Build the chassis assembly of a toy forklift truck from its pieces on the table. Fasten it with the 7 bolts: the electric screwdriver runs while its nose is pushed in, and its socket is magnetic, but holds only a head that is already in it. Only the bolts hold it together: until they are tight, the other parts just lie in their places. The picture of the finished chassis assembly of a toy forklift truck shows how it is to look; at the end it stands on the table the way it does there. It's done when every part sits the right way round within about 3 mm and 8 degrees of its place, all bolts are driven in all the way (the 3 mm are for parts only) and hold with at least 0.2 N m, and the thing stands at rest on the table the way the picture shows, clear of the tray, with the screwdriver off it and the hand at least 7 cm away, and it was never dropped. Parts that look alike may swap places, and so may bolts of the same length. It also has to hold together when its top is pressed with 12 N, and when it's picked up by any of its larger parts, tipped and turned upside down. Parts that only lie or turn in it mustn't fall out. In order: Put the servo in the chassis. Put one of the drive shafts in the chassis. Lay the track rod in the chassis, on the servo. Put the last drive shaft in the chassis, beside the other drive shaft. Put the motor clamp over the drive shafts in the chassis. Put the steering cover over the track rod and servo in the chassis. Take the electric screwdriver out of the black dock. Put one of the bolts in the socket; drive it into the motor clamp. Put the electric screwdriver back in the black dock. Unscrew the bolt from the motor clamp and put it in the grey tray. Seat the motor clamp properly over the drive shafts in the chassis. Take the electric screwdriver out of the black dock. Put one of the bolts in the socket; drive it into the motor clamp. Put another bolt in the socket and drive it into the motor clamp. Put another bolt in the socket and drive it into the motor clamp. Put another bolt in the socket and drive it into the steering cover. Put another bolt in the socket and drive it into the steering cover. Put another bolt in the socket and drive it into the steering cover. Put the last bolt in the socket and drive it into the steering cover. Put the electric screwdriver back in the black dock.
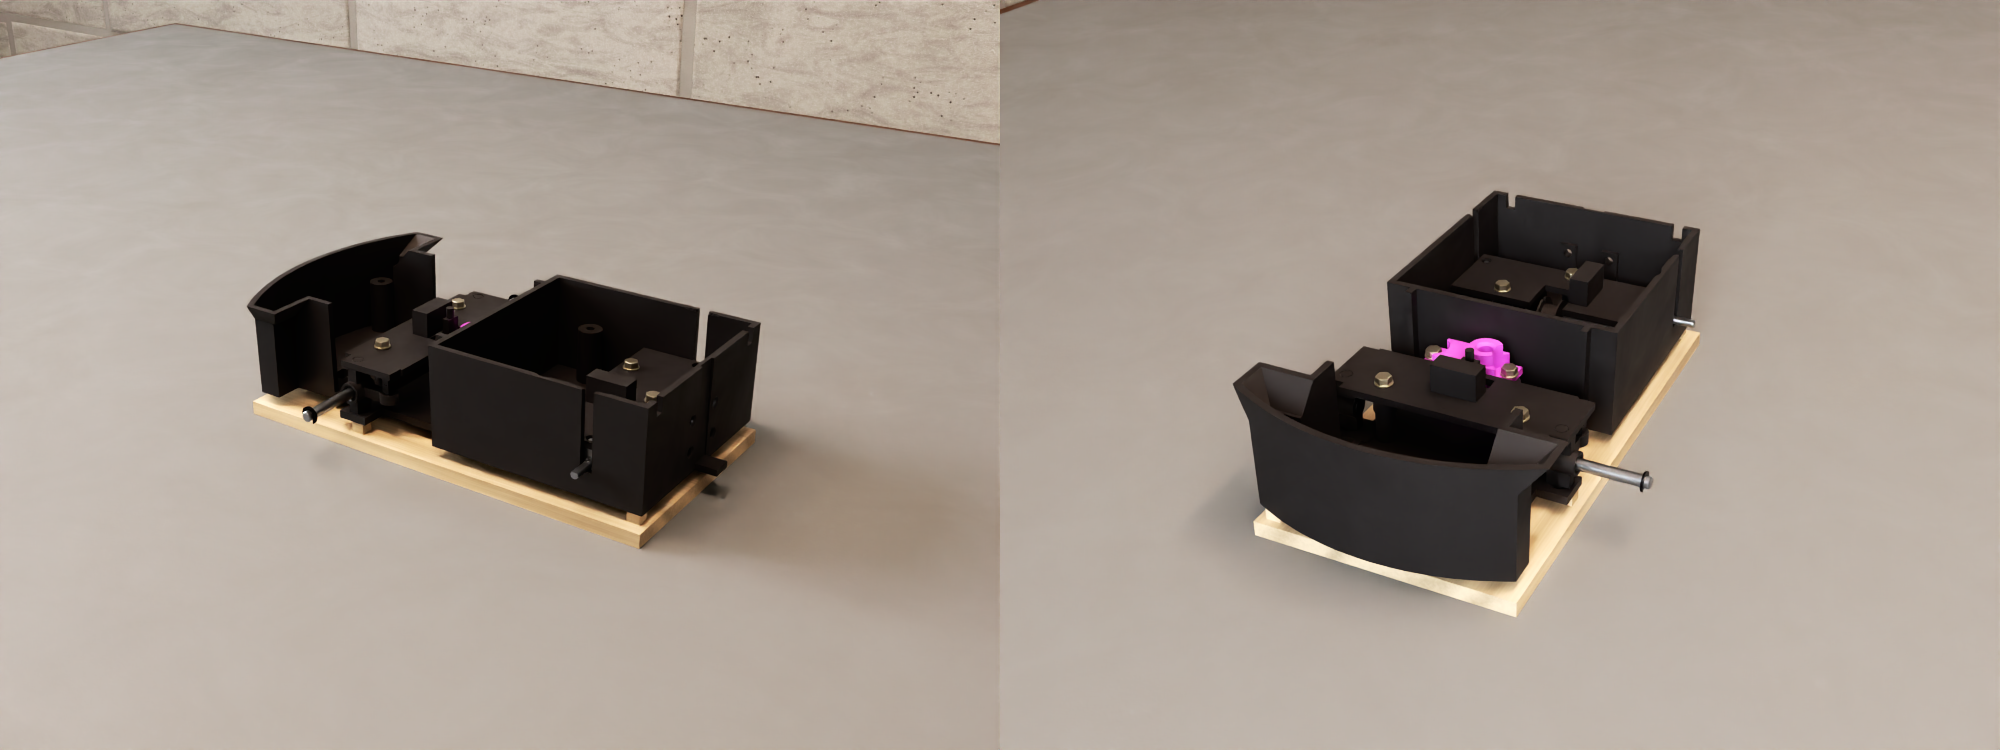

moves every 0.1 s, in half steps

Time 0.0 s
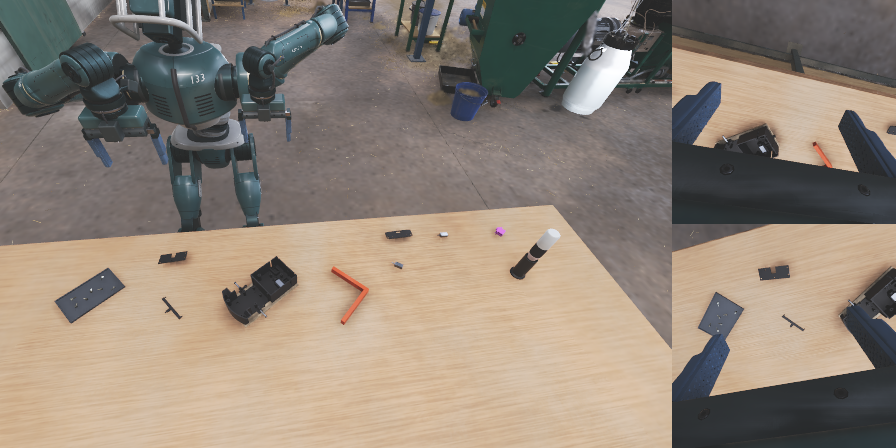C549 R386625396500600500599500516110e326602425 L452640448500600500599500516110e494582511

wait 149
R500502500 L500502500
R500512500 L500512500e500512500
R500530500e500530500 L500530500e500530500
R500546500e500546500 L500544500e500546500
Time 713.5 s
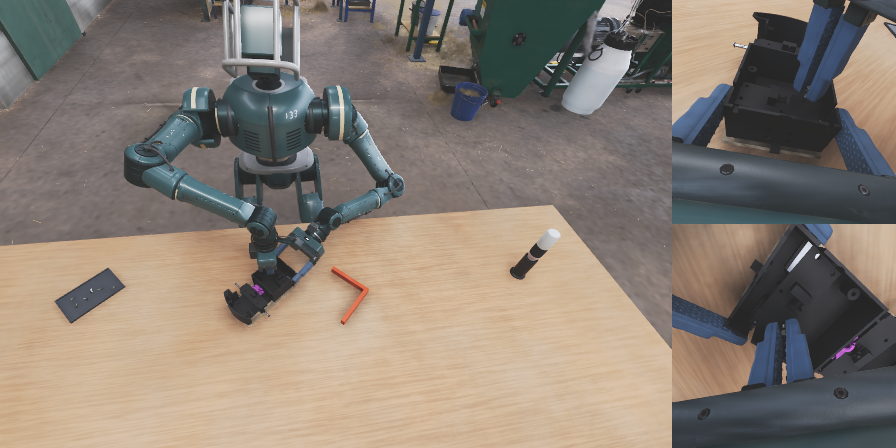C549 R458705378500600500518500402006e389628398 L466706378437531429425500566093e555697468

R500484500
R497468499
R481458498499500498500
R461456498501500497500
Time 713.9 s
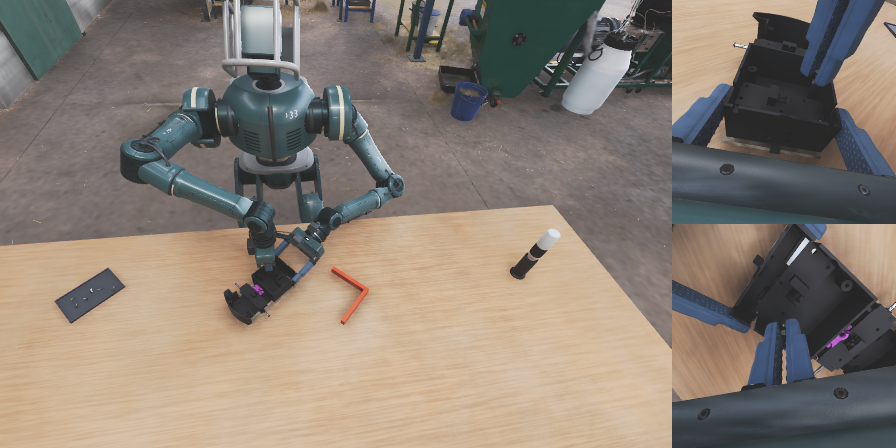C549 R456699378501600500518500402006e387625399 L466706378437531429425500566093e555698468

R430474496502500495500
R409494493503500492500e403496521
R399508496502502490500
R399508496503502492500
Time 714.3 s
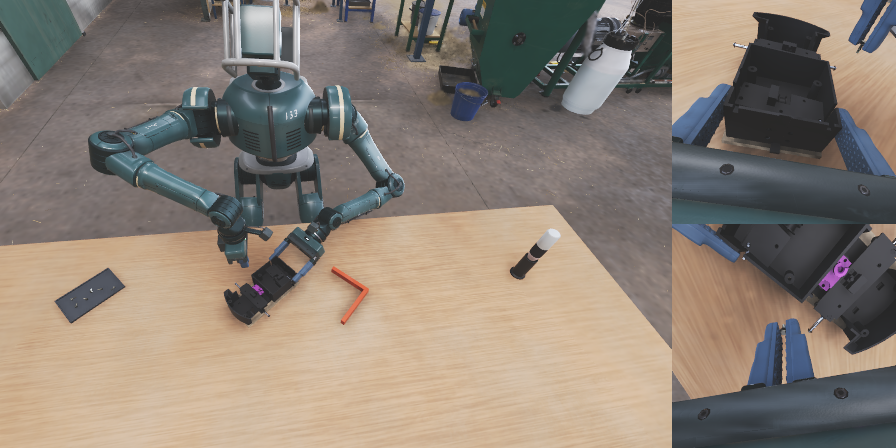C549 R438696377507600501517500401006e367624403 L466706378437531429425500566093e555697468

R400510493503500492500
R399512492503500492500
R401510492503500492500e418516551
R401506492503500492500
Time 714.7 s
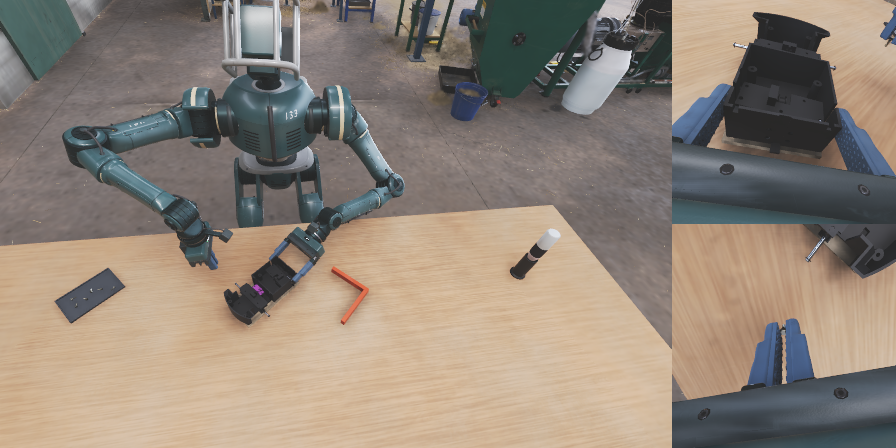C549 R417699376514599502517500401006e347628413 L466706378437531429425500566093e556698468

R401504491501500493500
R399506492501502493500
R401510492503502492500
R403510491503500492500e455516552
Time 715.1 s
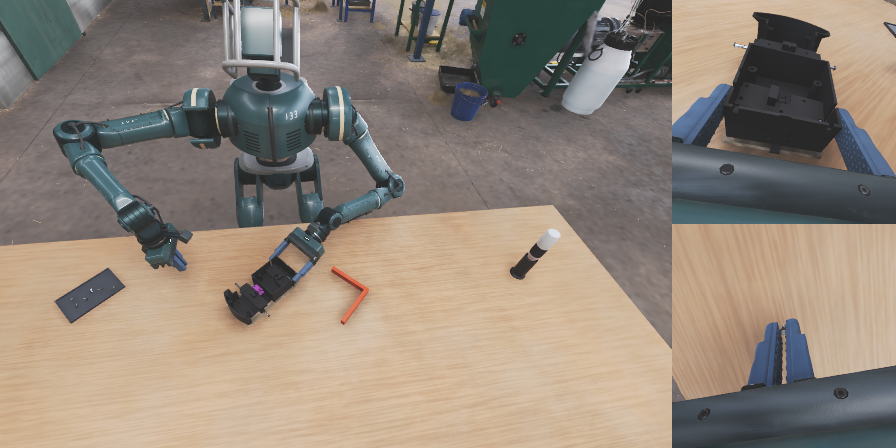C549 R398699374519598503516500401006e333633426 L466706378437531429425500566093e556698468

R401508491503500492500
R398506494502502490500
R398508494502502490500
R400508493501500493500
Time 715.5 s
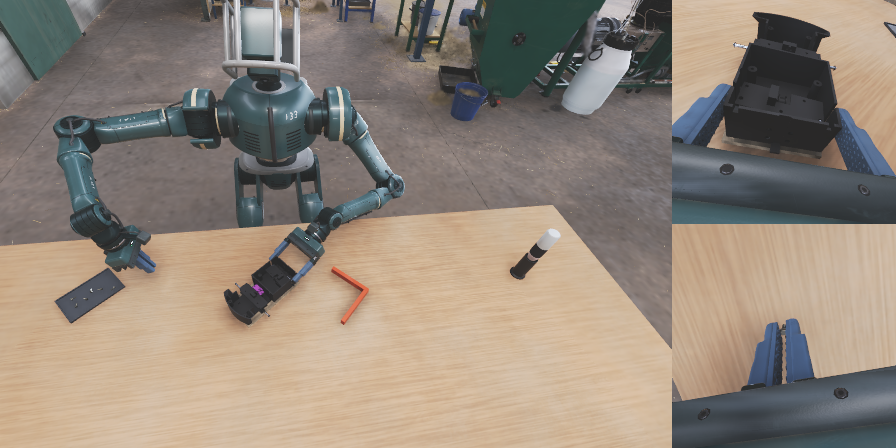C549 R373701373528596504515500401006e325637437 L466706378437531429425500566093e556698468

R399508496501500493500e483508532
R400508498503500492500
R402510497503500492500
R404512493501500493500
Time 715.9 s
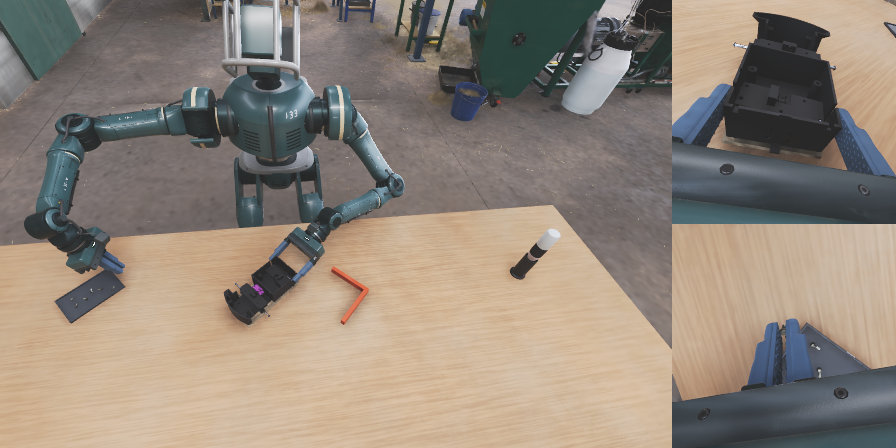C549 R351703372534594505516500401006e322639442 L466706378437531429425500566093e556697468

R415518492501502493500
R431526493502502495500
R463532494
R489532497
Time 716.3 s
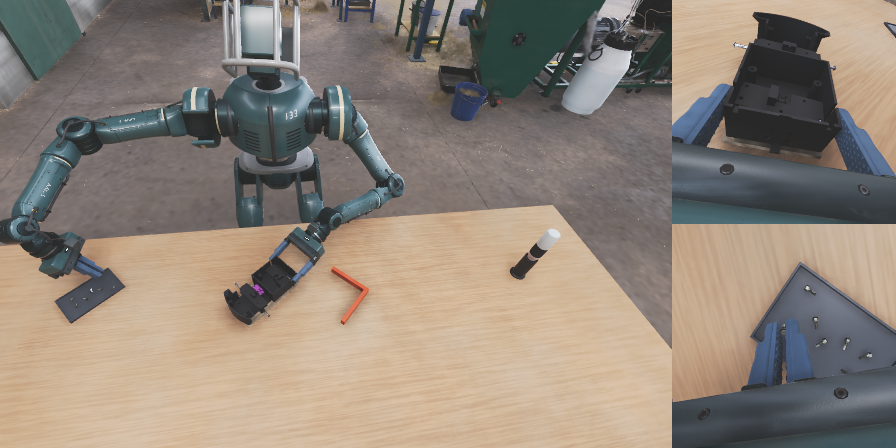C549 R337707371538592505515500401006e323641440 L466706378437531429425500566093e556697468

R499522498
hold
hold
hold
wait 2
